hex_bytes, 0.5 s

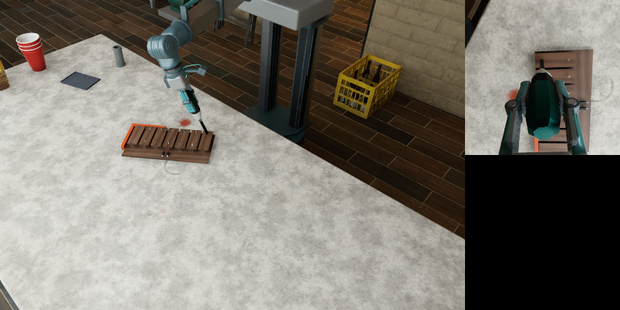R -142 779 1097, 33 94 0, -13 4 -99, 33. Base. Camera 936, 0 68 73, 100 0 0

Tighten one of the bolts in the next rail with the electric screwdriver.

74C8137DF84F95D80DD7E800800800
